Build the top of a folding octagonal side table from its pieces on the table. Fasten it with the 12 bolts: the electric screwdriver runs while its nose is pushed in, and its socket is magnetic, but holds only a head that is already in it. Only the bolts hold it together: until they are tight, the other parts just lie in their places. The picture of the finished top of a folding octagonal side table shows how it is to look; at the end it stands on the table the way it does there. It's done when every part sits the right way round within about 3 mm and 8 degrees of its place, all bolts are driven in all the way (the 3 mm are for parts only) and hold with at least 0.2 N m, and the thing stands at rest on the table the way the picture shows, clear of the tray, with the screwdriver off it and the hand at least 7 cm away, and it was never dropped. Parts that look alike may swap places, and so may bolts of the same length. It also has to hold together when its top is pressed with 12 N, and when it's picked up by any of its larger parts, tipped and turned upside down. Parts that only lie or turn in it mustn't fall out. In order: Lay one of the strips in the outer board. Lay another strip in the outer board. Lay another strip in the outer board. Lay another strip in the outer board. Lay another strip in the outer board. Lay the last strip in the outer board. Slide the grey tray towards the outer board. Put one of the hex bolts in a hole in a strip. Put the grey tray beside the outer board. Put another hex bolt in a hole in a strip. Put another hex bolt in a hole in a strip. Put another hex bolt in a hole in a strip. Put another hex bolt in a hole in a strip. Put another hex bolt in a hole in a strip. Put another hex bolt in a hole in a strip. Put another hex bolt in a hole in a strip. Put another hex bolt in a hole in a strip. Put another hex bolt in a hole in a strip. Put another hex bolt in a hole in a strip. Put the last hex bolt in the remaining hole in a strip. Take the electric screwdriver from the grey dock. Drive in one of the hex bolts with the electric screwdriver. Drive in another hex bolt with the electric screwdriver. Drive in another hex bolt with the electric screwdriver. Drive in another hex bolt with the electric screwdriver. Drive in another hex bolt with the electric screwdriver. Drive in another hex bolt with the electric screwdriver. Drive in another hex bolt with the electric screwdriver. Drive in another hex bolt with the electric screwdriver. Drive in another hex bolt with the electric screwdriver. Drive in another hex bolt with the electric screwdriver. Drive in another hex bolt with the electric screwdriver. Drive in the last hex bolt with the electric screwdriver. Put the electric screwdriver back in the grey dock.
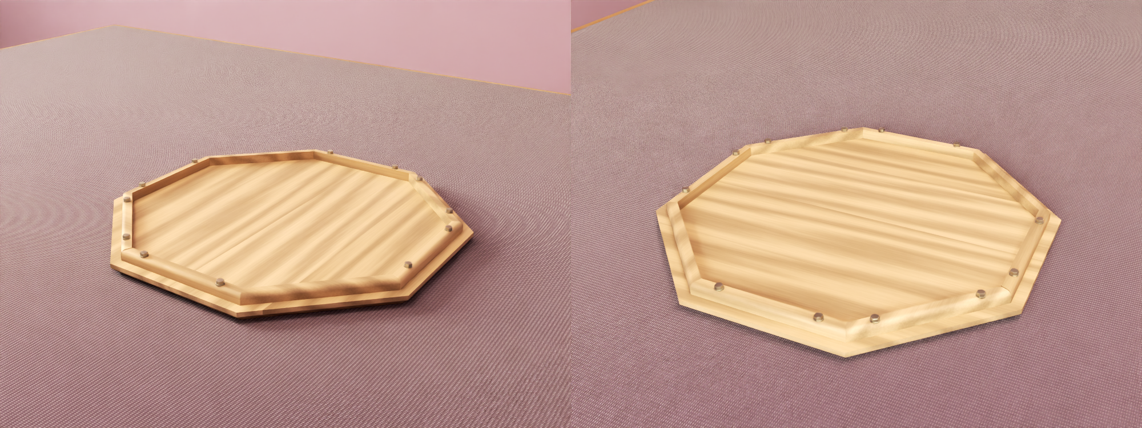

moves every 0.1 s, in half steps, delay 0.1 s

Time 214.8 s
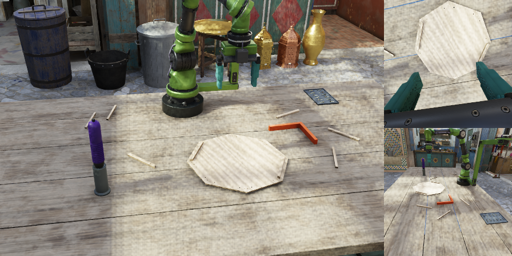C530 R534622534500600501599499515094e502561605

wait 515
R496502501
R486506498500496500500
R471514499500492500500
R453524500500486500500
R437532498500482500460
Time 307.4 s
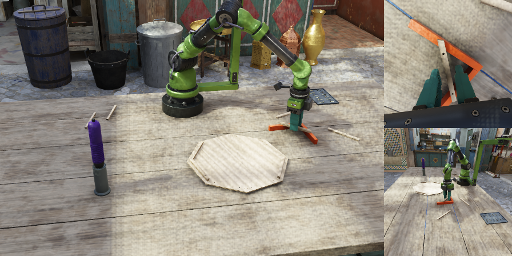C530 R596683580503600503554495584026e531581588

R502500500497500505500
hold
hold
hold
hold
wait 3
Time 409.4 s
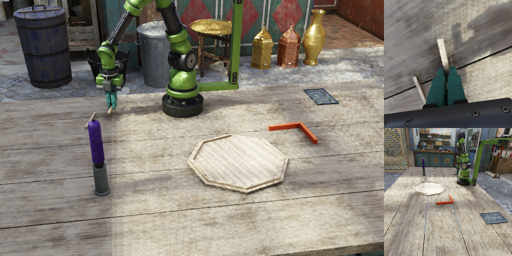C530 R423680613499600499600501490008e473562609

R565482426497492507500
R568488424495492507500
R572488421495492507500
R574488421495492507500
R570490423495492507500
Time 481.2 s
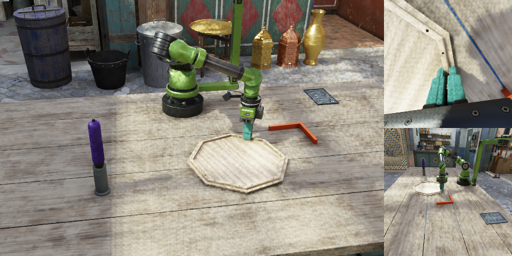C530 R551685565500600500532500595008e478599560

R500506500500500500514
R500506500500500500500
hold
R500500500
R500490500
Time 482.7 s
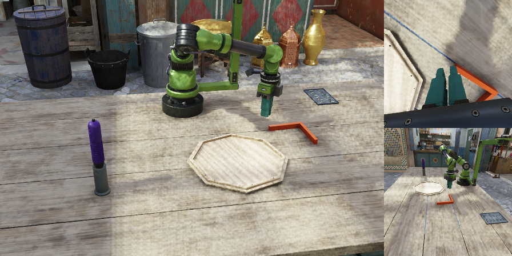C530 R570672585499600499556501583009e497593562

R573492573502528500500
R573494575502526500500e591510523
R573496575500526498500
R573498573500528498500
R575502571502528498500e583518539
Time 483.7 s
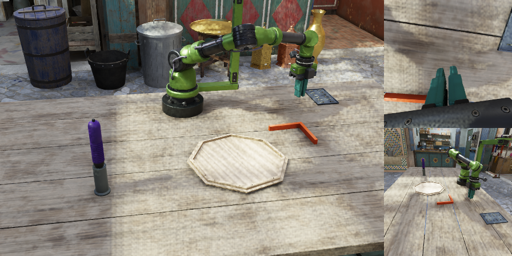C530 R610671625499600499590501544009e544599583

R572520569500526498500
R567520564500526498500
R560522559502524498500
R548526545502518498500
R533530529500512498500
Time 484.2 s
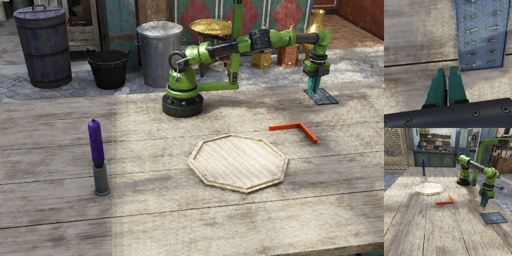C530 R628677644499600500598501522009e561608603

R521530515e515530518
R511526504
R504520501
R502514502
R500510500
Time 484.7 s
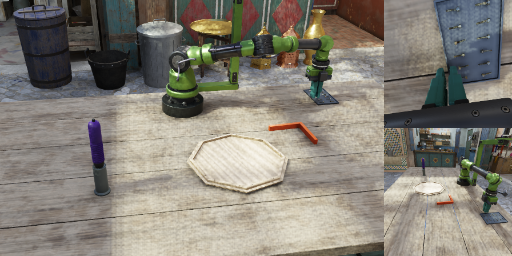C530 R632683647499600500598501518009e565615609

hold
hold
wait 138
R500502500
R502508500500502500500
R502514500
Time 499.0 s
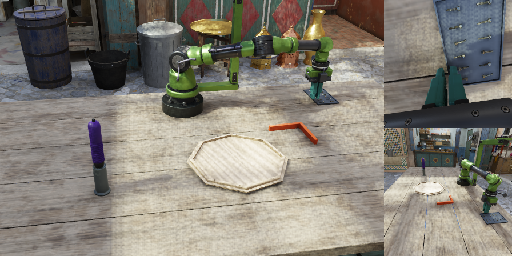C530 R631684646500600500598500518009e565615609

R500514500
R500512500
R500510500
hold
R498502500
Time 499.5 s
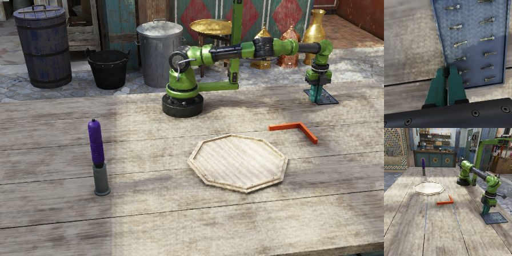C530 R632688646500600500598500517009e565617609

R500502500500500500490
hold
hold
R500500500
hold
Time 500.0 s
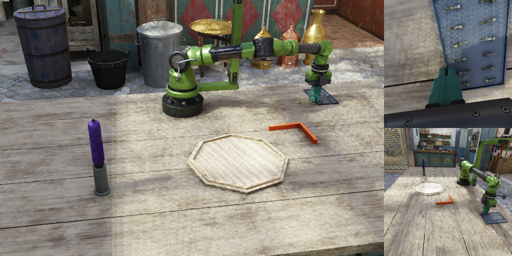C530 R632688647500600500598500518003e565617609

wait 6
R500502500
R500506500
R498508498
R495512497
R489512494
R482510489500500502500
R477510486
R475510484
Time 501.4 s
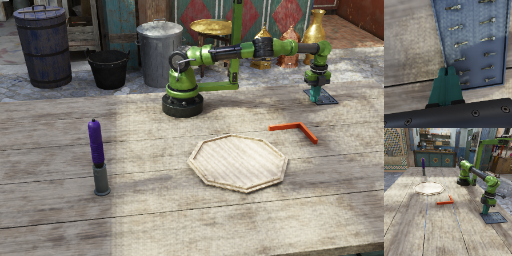C530 R631688646501600500598499518003e564616606

R475512484
R475510484
R473510484
R473510482
R475510482
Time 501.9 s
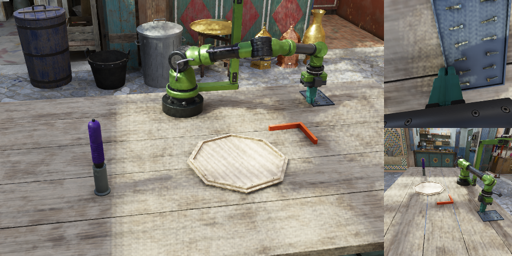C530 R626688643501600501598499518003e562614601

R475510484
R475510484
R475510486
R477510486
R482510487
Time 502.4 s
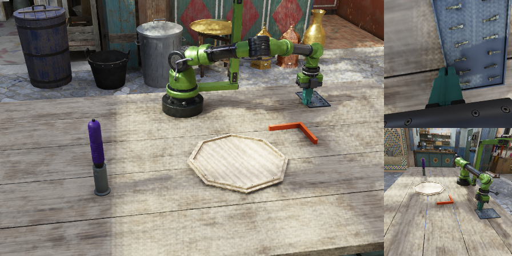C530 R621688640501600501598499518003e559612595

R484510490
hold
hold
R491510493
hold
Re490406575
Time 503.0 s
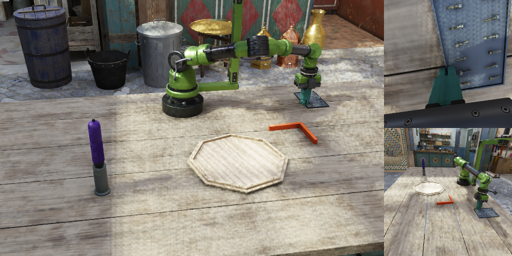C530 R619688639501600501598499518003e557611594

R493510495
R495506497
R497504496
hold
hold
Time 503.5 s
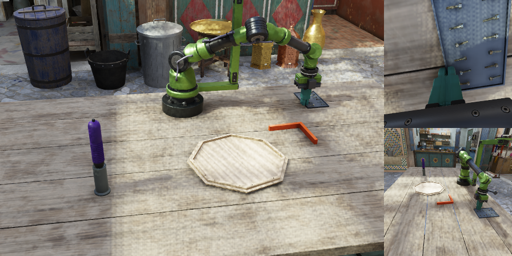C530 R619688639500600501598499518003e556599603

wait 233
R497504496498500500514
R497504496498500500507
hold
hold
hold
hold
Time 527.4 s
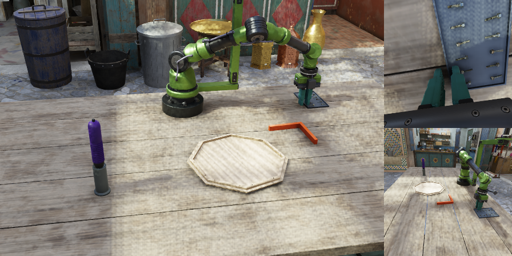C530 R619688638500600500598500518014e556599603

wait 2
R500500498
R500492498
R500480500
R502468502498494498500
R507468503495488495500
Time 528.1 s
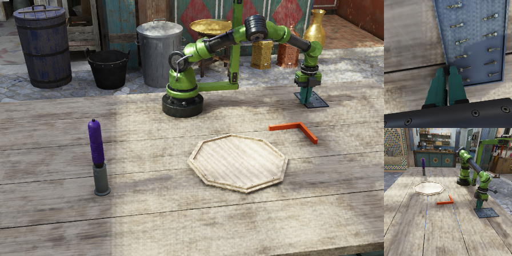C530 R619685638500600500598500518009e556598604

R511476504494482489500
R513486506492474487503
R515492508489470486500
R516496510488468486500e499496504
R515496508487468484500e499502494
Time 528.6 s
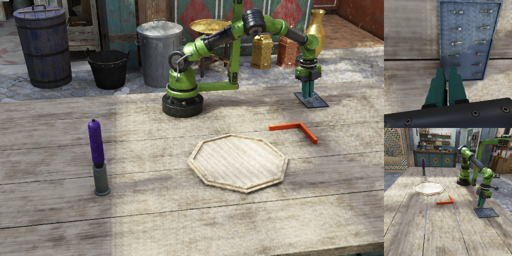C530 R622680640512599493591492540009e554593606

R517496507487468484500
R517496507487468484500
R518496509487468484500
R515496508489468484500
R515496508489466484500
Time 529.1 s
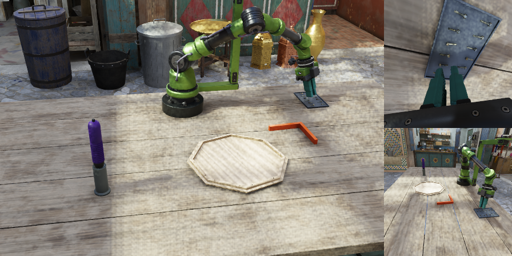C530 R627679642530595488573486567012e553592607

R516498510487468484500e495496497
R516498512487468484500
R514498510489468486500
R513498508489468486500
R513498508487468484500
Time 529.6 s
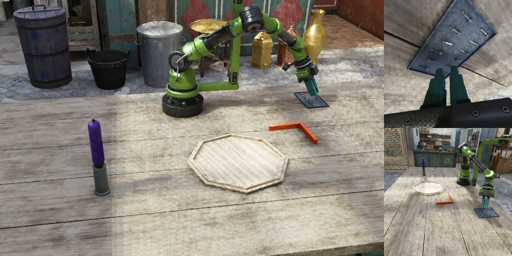C530 R631679644546588490547485587012e552590606

R512498508487468484500
R512500510489468484500e498504486
R514500510489468484500e502514477
R514502510487466484500
R513500508487468484500
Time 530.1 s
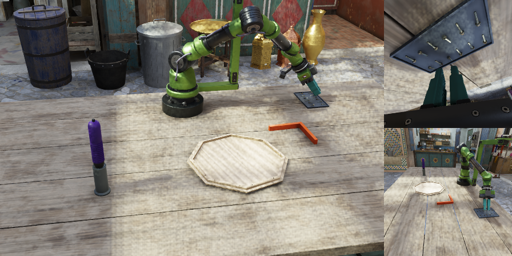C530 R635679647562579497516491598012e551591604

R512502508489472486500
R509504507492476489500
R507508505494480491500
R507514503495486493500
R504518501
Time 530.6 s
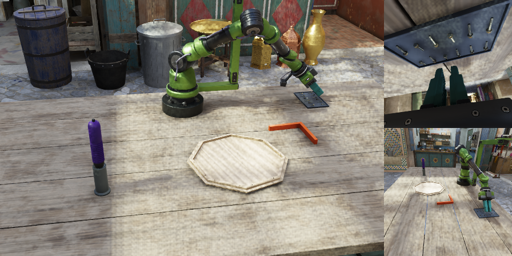C530 R637680648570571506492499600012e552592602

R502516502
R500514500500500500500
R500508500
R500504498
hold
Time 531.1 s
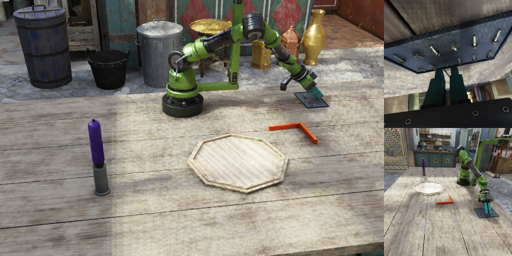C530 R638684649570571507490500600012e553595601

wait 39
R500502502
R498504502
R498506500500498500500
R500506500
R500506502
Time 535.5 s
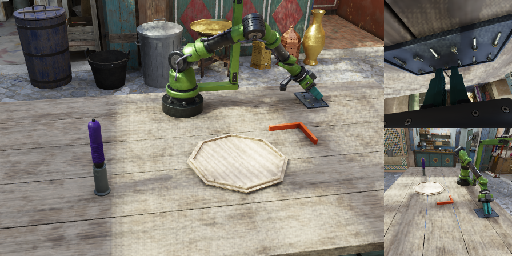C530 R638684649570571507490500599012e554596601

R500504502
R500502500
hold
R500500500500500500487
hold
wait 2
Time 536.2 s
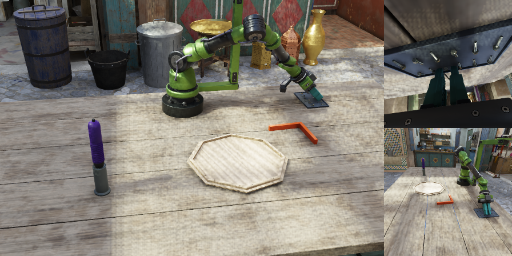C530 R638685649570571507490500599012e554597601

hold
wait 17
R500498498
R500490498
R500480498
R496468490504504501500
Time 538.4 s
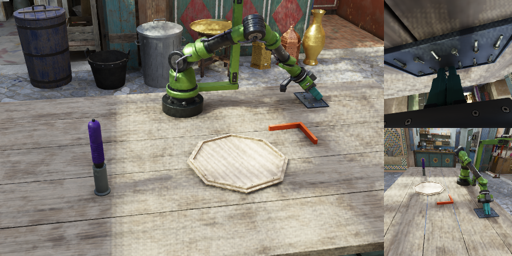C530 R638684649570571507490500599006e554596601

R494460479509510503500
R492466465513516506500
R488476453518522509500
R483482444522526511500
R480484438524528510500
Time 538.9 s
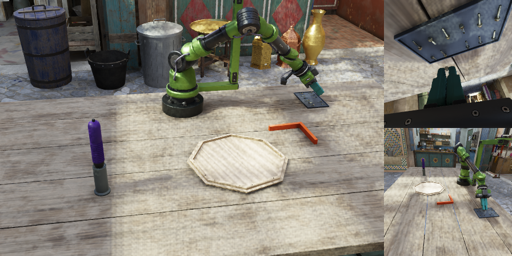C530 R636676641568573506501490599006e547590597

R480486438526528510500
R480488440524528510500
R478488441524528510500
R476490441524528510500
R472490442524528510500
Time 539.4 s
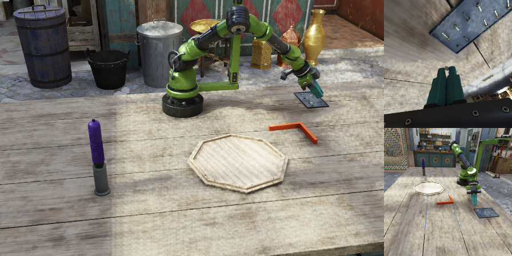C530 R630672625562578506529469591006e537586587

R472492442524528510500
R472492444524528510500
R471492446524528510500
R469494448524528510500
R469496448524528510500
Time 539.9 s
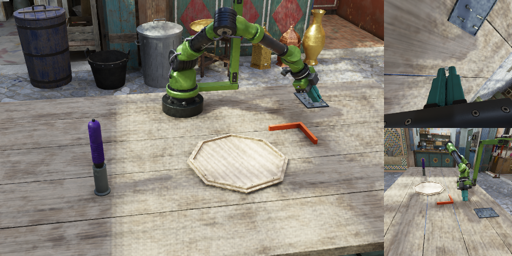C530 R622670610557582509555454570006e526586578

R467498449524530510500e457516462
R465500449524528510500
R463500449526528510500
R463500449526528510500
R464500451524528510500
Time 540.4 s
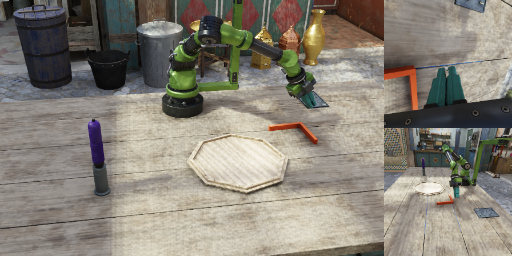C530 R613669596552584514575447541006e514590568

R462500452524528510500
R460502452524528510500
R458504454524528512500
R456504457524528512500
R456504457524528510500
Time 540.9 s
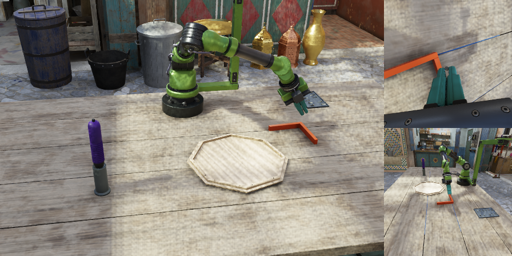C530 R602669583548585520586450507006e501593563

R454506457524530510500e453518485
R454506457524530510500
R454508457524528510500
R452508457524528510500
R451510461524528510500
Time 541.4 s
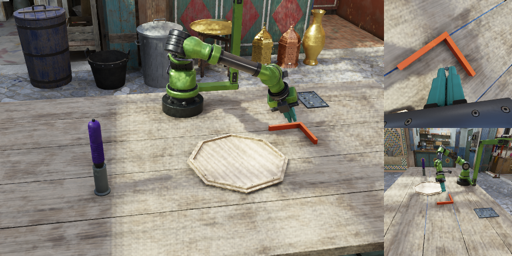C530 R589671571547584527588461472006e489598559

R449510464524528510500
R447512462524528510500
R445514462526528510500e457520499
R448514466524526510500
R452514469522524509500
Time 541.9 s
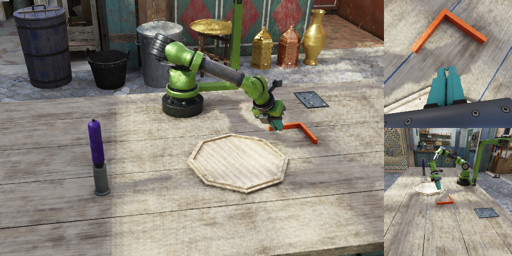C530 R575673561547582534579479442006e477601559

R460514476517520507500
R469514483513514506500
R482518487507510505500e488514498
R488520492505506503500
R495518497
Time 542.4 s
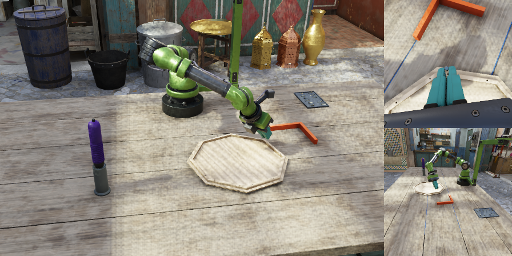C530 R566677555548579538569493428006e470604559

R498514498
R500510500
R500508500
hold
hold
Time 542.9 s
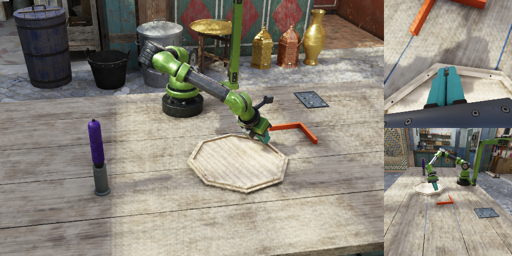C530 R565681554548579538568494427006e470607559

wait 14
R500502500
R502504500
R502504500
R500504500
hold
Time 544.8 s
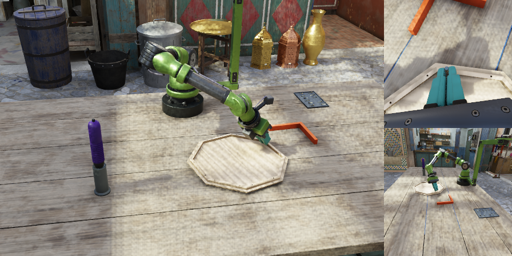C530 R565682554548579538568494427006e470607558

R500502500
hold
hold
R500502502
R498502502
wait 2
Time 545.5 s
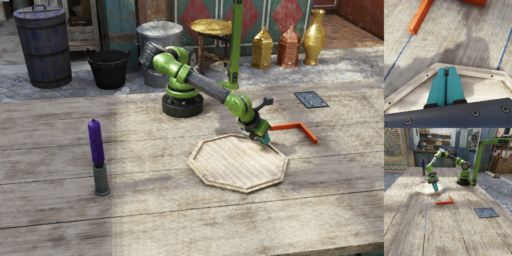C530 R565682554548579538568494427006e470607558

R500502498
hold
R500502500
R500502502
R500504500
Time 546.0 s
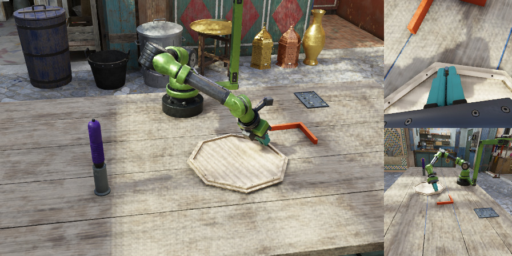C530 R565683554548579538568494427006e470607558

R500504500
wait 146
R500500500500500500514
R500502500500500500505
hold
R500500500
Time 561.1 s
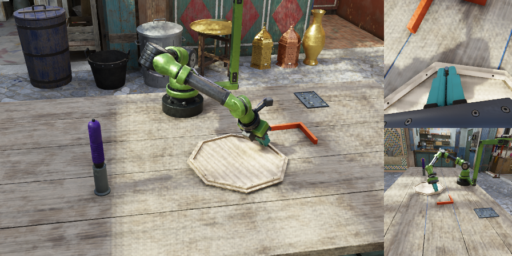C530 R565684554548579538568494427006e470608558

hold
hold
R500494500
R500480500
R505468507
